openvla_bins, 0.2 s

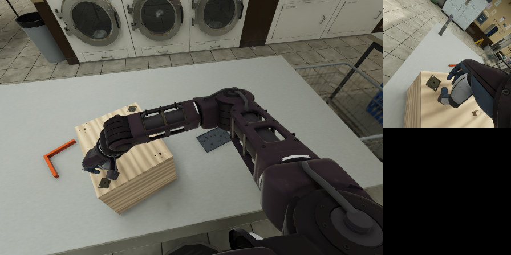R -251 132 523, 0 65 76, -100 -5 4, 11, tips 15 23 90, 15 56 91, 5 36 62, -8 34 55, -18 33 50. Base. Head -26 51. Camera 711, 0 -62 -78

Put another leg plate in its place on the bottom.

142 141 118 128 128 128 34 128 128 128 128 128 128 128 128 128 128 128 128 128 128 128 128 128 128 128 128
